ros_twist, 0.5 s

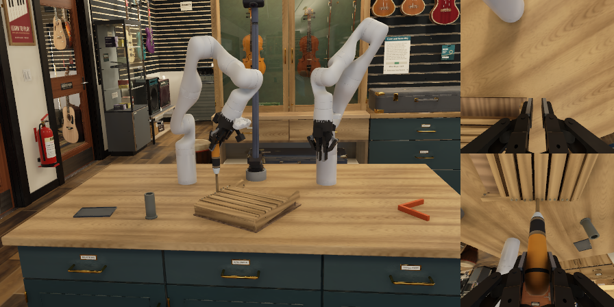R 372 -123 259, -28 -47 -84, 87 -50 -1, 31. L 296 294 195, 0 -1 -100, 50 87 -1, 14. Camera 2002 176 633, -96 -14 -24, -14 99 -4

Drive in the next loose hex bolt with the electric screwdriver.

right_twist: {linear: {x: -0.045, y: 0.016, z: 0.049}, angular: {x: 0.00, y: 0.00, z: 0.00}}
right_gripper: {position: 0.022}
left_twist: {linear: {x: 0.000, y: 0.000, z: 0.000}, angular: {x: 0.00, y: 0.00, z: 0.00}}
left_gripper: {position: 0.014}
